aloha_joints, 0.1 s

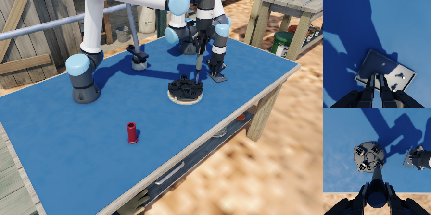R joints 38 16 81 97 91 38, 454 56 282, 1 -1 -100, 0 100 -1, 35. L joints 2 4 141 144 90 -76, 411 277 28, 0 0 -100, 98 21 0, 10. Camera 1108 -781 788, -57 50 -65, 66 75 0
[0.027, 0.062, 2.457, 2.516, 1.574, -1.333, 0.12, 0.667, 0.276, 1.421, 1.697, 1.586, 0.668, 0.41]

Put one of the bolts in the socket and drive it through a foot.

[0.027, 0.062, 2.457, 2.516, 1.574, -1.333, 0.00, 0.667, 0.276, 1.419, 1.694, 1.585, 0.668, 0.30]
